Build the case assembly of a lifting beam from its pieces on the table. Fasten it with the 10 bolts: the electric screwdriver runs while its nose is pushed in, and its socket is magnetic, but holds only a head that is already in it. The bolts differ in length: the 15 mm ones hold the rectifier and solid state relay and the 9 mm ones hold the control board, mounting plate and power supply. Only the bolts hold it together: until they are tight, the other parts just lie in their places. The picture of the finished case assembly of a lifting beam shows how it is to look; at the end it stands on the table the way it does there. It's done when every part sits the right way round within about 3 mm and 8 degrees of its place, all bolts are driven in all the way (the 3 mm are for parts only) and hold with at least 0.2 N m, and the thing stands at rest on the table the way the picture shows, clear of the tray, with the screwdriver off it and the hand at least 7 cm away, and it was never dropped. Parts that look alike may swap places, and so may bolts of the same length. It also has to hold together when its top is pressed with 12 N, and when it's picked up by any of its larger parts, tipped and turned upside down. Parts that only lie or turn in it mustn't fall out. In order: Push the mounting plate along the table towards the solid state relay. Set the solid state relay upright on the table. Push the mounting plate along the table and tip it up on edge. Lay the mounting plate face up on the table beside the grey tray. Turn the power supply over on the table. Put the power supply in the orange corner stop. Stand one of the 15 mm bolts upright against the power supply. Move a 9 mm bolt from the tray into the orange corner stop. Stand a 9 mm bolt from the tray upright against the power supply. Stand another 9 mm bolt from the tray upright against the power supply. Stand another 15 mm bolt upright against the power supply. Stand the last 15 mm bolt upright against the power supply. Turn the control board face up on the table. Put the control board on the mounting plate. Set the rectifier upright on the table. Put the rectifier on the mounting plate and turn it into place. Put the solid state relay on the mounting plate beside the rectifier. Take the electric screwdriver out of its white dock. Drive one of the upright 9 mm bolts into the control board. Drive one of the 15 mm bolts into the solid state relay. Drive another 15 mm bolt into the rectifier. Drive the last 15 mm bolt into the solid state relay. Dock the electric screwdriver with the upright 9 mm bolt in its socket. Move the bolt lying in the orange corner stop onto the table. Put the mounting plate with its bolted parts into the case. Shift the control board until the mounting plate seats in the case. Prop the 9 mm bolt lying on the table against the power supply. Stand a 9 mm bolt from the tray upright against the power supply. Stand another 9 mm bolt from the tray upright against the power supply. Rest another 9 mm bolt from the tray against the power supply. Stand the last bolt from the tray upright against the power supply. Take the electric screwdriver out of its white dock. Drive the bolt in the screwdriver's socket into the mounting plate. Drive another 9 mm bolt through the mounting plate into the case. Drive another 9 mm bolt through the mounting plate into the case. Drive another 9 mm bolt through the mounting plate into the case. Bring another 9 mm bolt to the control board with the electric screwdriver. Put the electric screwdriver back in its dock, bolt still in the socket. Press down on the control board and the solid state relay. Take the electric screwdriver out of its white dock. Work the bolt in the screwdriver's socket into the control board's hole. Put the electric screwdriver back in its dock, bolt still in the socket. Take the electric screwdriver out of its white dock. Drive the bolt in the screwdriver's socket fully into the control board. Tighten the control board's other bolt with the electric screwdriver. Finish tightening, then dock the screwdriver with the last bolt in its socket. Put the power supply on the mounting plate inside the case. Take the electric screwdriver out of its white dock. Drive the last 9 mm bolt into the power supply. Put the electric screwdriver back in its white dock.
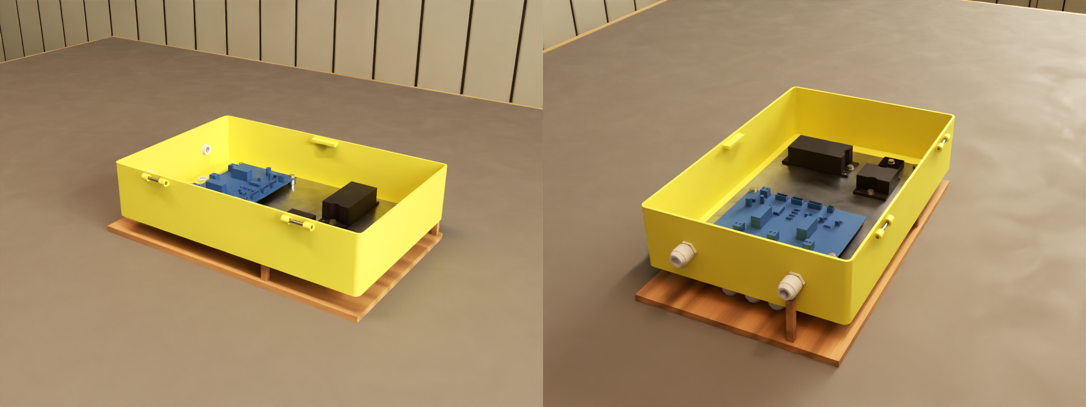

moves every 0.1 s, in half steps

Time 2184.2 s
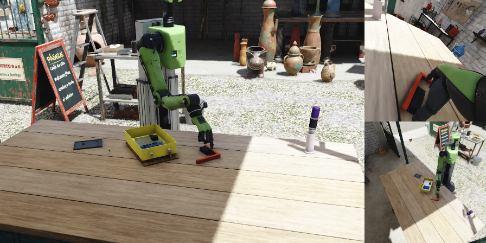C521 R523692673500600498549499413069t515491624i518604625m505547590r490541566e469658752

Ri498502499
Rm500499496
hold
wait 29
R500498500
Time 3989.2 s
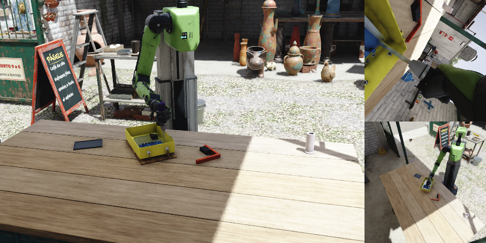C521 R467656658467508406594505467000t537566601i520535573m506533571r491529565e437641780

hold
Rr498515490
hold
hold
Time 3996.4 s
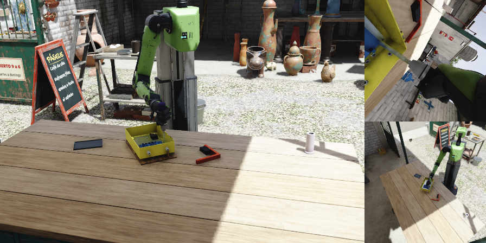C521 R467656658467508406594505467000t537565602i519535573m505533571r491529566e437641780

hold
hold
Rr498515490
hold
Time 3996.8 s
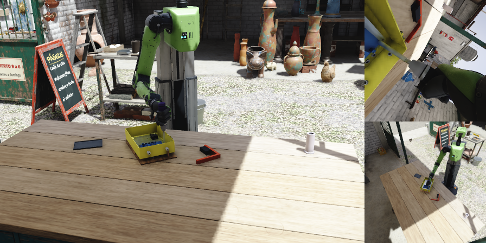C521 R467656658467508406594505467000t537565602i519535573m505533571r491529566e437641780

hold
hold
hold
hold
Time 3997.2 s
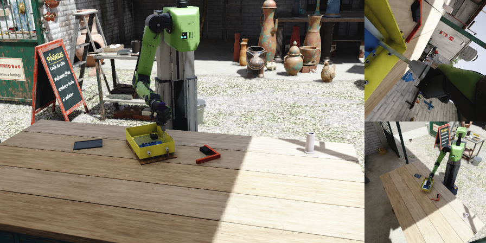C521 R467656658467508406594505467000t537565602i519535573m505533571r491529566e437641780

hold
hold
Rm501512485
hold
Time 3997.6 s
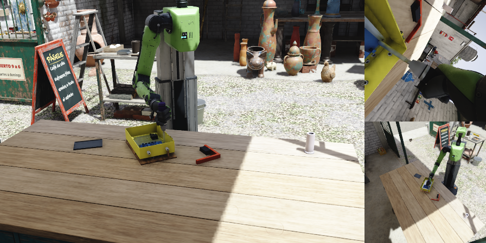C521 R467656658467508406594505467000t537565602i519535573m506533571r491529566e437641780

Rt497505497
Rm500512485
hold
hold
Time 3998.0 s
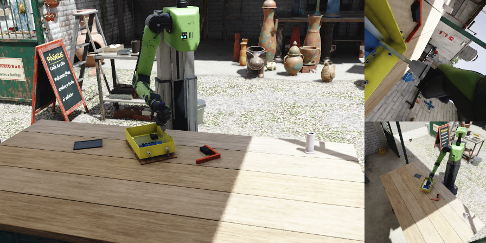C521 R467656658467509406594505467000t537565602i519535573m506533571r491529566e437641780

hold
hold
Rr499515491
hold
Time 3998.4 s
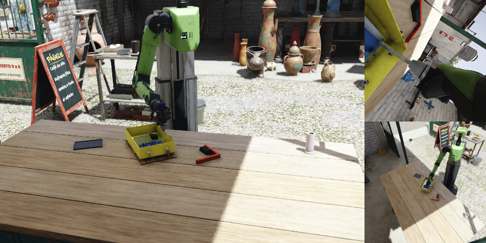C521 R467656658467508406594505467000t537565602i519535573m506533571r491529566e437641780

hold
hold
hold
hold
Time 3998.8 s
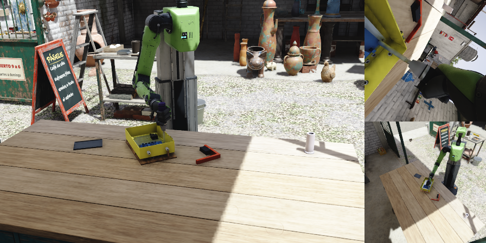C521 R467656658467508406594505467000t537565602i519535573m506533571r491529566e437641780

Rt498505497
hold
Rr498515490
hold
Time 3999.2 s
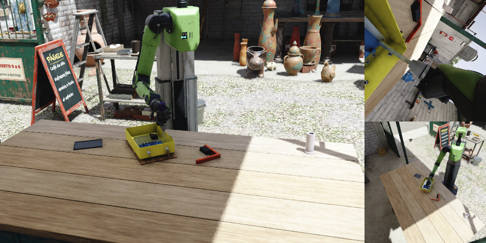C521 R467656658467508406594505467000t537565602i519535573m506533571r491529566e437641780

hold
hold
Rt497505497
hold
